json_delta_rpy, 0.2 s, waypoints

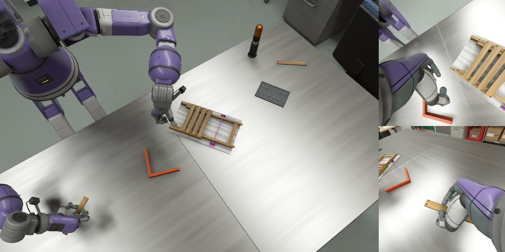R 512 -118 97, -47 42 -78, 85 46 -26, 6, tips 17 32 106, 18 61 108, 6 45 63, -10 43 56. L 415 334 120, 50 4 -86, 84 22 50, 18, tips 17 -24 106, 17 -70 108, 7 -44 74, -10 -41 66. Base. Camera 896 149 1100, -39 23 -89, 55 83 -3

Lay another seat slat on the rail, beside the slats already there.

{"right": {"position": {"x": 9.8, "y": 21.8, "z": 19.5}, "rotation": {"roll": 1.5, "pitch": 13.1, "yaw": -10.9}, "grip": 0.00, "thumb": {"thumb_x": 0.8, "thumb_y": 9.1, "thumb_z": -4.2}, "index": {"index_x": 1.4, "index_y": -8.7, "index_z": -4.3}, "middle": {"middle_x": 0.0, "middle_y": 0.2, "middle_z": 0.6}, "ring": {"ring_x": 0.0, "ring_y": 0.0, "ring_z": -0.1}}, "left": {"position": {"x": 15.9, "y": -41.8, "z": 16.6}, "rotation": {"roll": -2.2, "pitch": -9.8, "yaw": -9.3}, "grip": 0.19, "thumb": {"thumb_x": -0.1, "thumb_y": 0.0, "thumb_z": 0.0}, "index": {"index_x": 0.0, "index_y": 0.8, "index_z": -0.1}, "middle": {"middle_x": 0.0, "middle_y": 0.0, "middle_z": 0.1}, "ring": {"ring_x": 0.0, "ring_y": -0.2, "ring_z": -0.4}}, "base": {"forward": 0.0, "left": -0.1, "turn_left": 0.0}}
